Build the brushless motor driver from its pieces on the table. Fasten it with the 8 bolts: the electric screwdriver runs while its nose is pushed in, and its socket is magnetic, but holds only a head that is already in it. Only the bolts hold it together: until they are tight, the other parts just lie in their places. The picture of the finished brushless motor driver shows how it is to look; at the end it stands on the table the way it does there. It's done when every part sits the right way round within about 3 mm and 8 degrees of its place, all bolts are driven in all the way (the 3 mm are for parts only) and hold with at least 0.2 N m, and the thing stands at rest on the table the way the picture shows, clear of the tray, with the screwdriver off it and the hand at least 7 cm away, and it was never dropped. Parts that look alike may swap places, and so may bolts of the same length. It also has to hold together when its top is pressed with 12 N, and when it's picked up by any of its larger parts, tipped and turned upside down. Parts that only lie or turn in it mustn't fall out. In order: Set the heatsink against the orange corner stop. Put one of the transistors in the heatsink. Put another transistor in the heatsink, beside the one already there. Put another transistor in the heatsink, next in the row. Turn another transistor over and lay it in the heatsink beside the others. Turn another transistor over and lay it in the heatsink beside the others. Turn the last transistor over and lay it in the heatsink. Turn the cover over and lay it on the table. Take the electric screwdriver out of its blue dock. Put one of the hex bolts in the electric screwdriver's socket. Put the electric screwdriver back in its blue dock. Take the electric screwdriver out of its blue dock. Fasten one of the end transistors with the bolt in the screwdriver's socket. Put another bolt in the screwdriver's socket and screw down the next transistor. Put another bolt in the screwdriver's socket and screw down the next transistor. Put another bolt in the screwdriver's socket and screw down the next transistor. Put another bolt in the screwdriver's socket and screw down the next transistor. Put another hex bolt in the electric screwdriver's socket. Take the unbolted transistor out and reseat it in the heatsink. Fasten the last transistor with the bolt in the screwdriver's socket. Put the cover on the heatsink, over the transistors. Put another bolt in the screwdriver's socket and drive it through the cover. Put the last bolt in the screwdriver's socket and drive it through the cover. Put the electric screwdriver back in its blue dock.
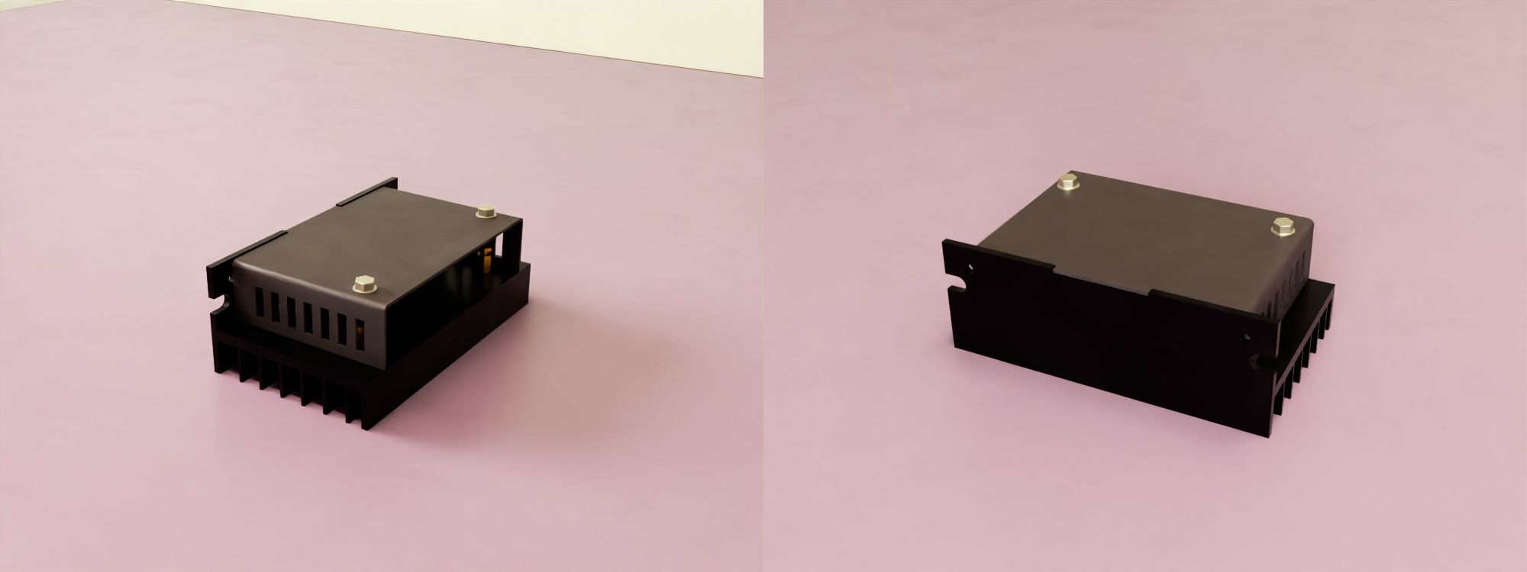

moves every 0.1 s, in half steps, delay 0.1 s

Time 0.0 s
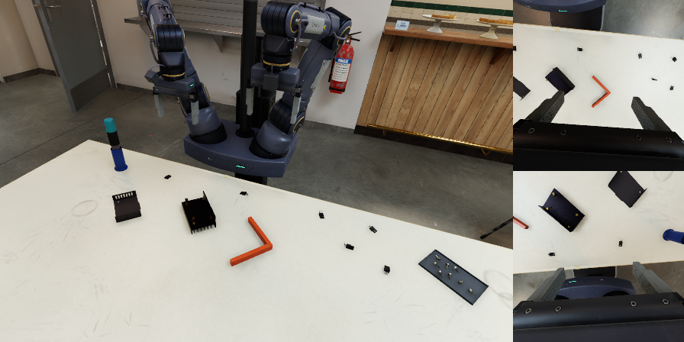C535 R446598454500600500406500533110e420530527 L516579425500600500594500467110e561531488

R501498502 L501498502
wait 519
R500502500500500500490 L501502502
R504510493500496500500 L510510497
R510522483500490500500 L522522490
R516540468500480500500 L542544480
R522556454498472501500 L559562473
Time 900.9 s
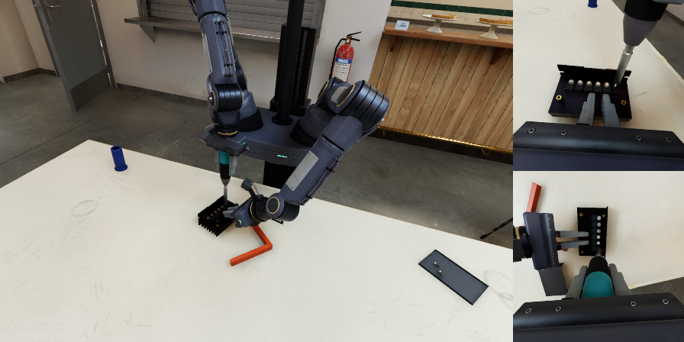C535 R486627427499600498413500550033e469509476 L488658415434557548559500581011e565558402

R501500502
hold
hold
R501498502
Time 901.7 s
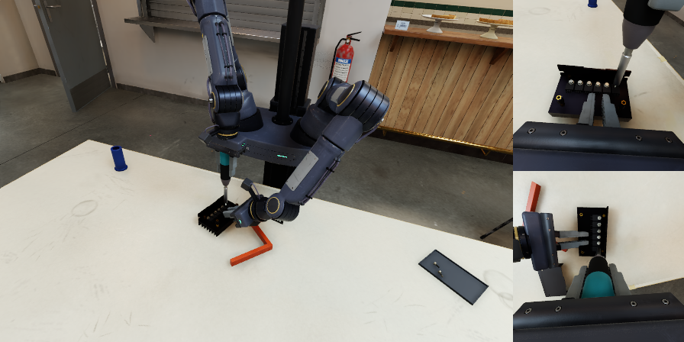C535 R486628427499600498413500550033e469509476 L488658415434557548559500581011e565558402

R501500502
hold
R501502502
hold
hold
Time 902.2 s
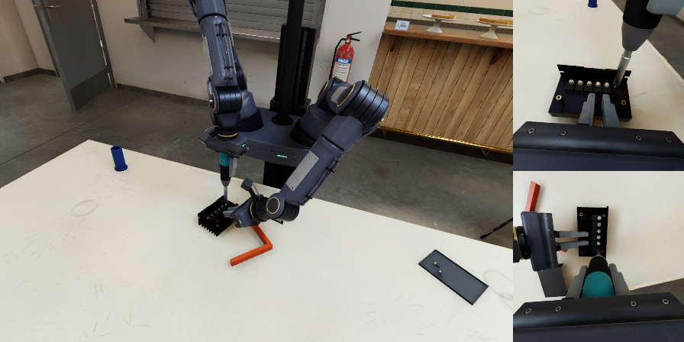C535 R486628427499600498413500550033e469509475 L488658415434557548559500581011e565558402

R501498502
hold
hold
hold
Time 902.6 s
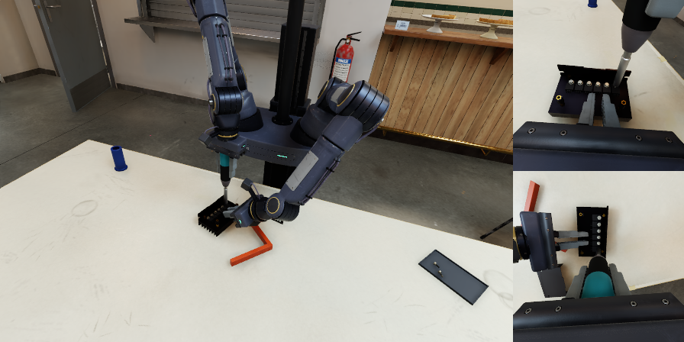C535 R486629427499600498413500550033e469509475 L488658415434557548559500581011e565558402

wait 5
L501500502
L501502502
hold
L500504500
hold
R501498502 L501506502
L501506502
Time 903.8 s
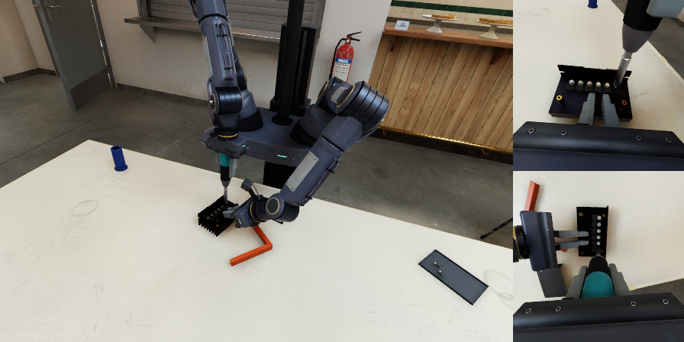C535 R486629427499600498413500550033e469509475 L487658415434557548559500581011e565559402

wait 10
R501500502
hold
R499502502 L501508504
R499504502
R499506502
R501506502
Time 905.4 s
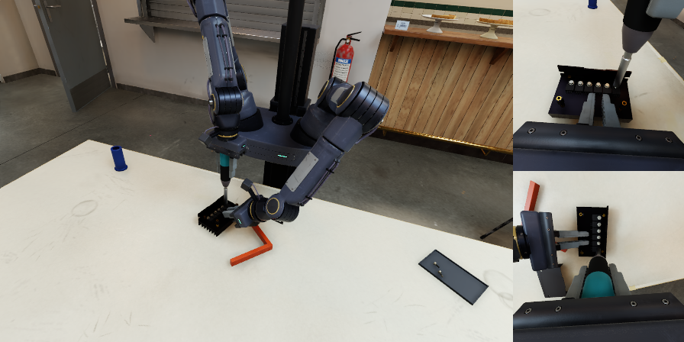C535 R486629427499600498413500550033e469509475 L487658416433557549559500581011e565559402

R501508502
R501508502
hold
hold
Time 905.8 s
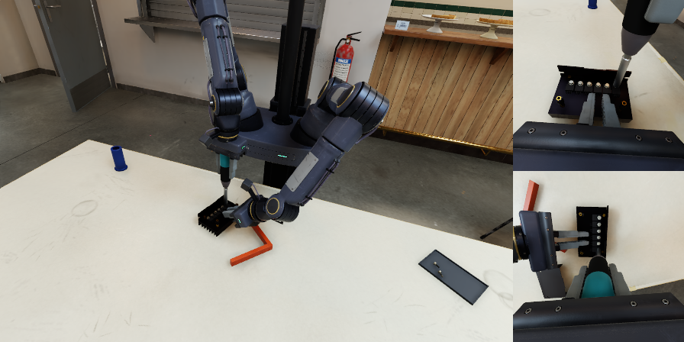C535 R486630427499600498413500550033e470510474 L487658416433557549559500581011e565559402

hold
hold
hold
hold
